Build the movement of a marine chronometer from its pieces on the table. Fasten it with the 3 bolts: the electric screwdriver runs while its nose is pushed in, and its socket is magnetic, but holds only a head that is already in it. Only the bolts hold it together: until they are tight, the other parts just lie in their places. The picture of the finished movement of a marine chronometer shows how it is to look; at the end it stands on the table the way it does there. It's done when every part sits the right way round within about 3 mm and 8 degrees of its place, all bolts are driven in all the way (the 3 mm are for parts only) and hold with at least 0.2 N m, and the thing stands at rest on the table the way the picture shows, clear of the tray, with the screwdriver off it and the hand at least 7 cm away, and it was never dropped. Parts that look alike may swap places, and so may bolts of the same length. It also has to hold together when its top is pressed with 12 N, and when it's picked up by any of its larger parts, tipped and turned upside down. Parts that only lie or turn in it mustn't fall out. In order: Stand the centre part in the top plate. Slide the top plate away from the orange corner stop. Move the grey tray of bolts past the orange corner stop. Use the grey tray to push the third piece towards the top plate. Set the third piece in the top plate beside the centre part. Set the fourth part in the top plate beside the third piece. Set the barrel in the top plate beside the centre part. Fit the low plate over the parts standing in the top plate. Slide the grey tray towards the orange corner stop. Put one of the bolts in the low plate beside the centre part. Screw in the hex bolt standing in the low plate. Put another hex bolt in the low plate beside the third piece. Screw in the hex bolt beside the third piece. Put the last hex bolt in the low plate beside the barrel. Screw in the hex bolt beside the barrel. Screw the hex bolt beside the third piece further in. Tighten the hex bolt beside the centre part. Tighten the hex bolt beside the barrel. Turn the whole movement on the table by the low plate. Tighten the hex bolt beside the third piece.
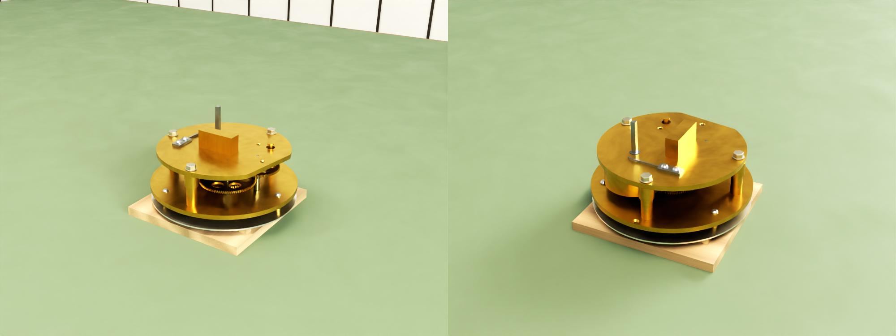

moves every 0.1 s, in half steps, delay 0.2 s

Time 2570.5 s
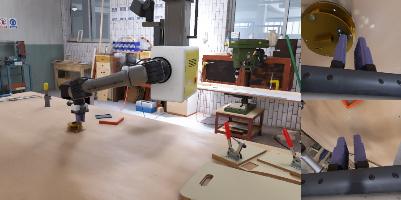C513 R454575728485579440556557560014e542563753 L393628650503600500572497570013e413561575

L500500500
L499498498500500500497
L499496498
hold
hold
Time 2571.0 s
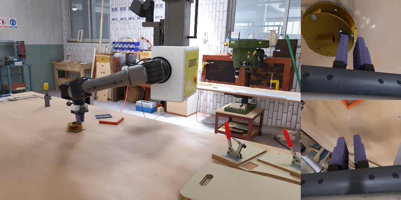C513 R454575728485579440556557560014e542563753 L393628650504600501572497570014e413561575

hold
hold
hold
hold
L500500500500498500503
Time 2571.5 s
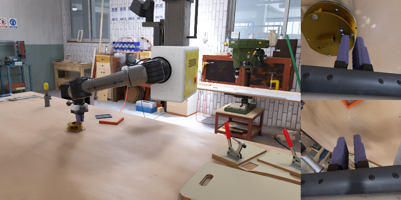C513 R454575728485579440556557560014e542563753 L393628650503600501572497570011e413561575

L500500500500500500503
L500500500500500500503
L500500500500500500503
L499500498500500500497
hold
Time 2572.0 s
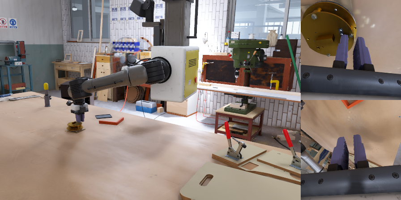C513 R454575728485579440556557560014e542563753 L393628650503600501571497570014e413561575

hold
hold
hold
hold
hold
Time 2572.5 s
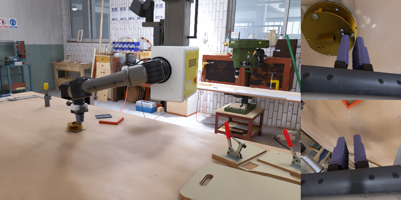C513 R454575728485579440556557560014e542563753 L393628650504600501571497570011e413561574

L500500500500500500503
hold
hold
hold
hold
L497500499500500500497
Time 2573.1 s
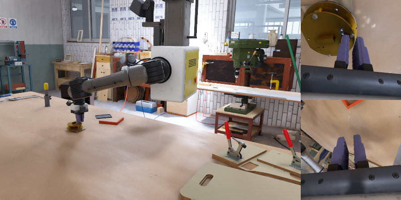C513 R454575728485579440556557560014e542563753 L393628650504600501571497570011e413561574

hold
hold
hold
hold
hold
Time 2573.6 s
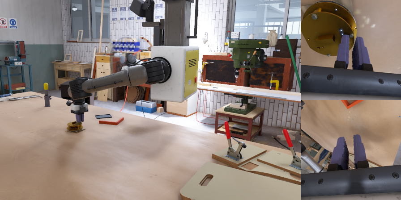C513 R454575728485579440556557560014e542563753 L393628650504600501571497570011e413561575

hold
hold
L500500500500500500503
L500500500500500500503
L500500500500500500503
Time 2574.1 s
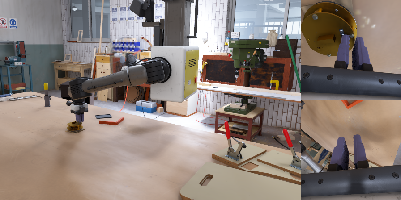C513 R454575728485579440556557560014e542563753 L393628650504600501571497570011e413561575

L500500500500500500503
L500500500500500500503
L499500498500500500497
hold
hold
hold
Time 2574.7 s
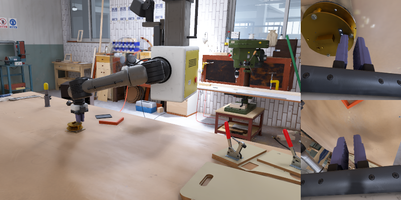C513 R454575728485579440556557560014e542563753 L393628650504600501571497570014e413561575

L500500500
hold
hold
hold
L500500500500500500503
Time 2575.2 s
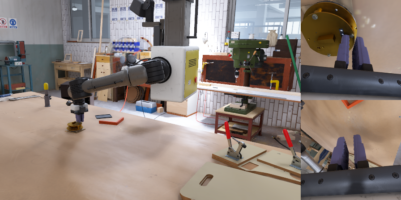C513 R454575728485579440556557560014e542563753 L393628650504600501571497570010e413561574

hold
hold
hold
L500500500500500500497
hold
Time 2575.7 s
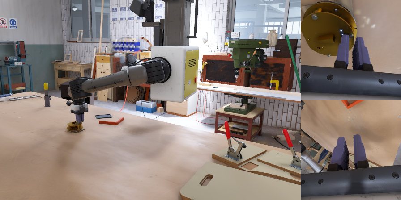C513 R454575728485579440556557560014e542563753 L393628650504600501571497570013e413561575

hold
hold
hold
hold
hold
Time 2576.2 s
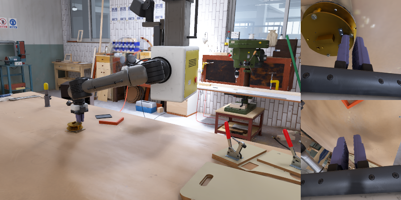C513 R454575728485579440556557560014e542563753 L393628650504600501571497570010e413561575

hold
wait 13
L500500500501498502500
L498500501499480503500
L498500501498456501500
L501500506500428500500e501502506
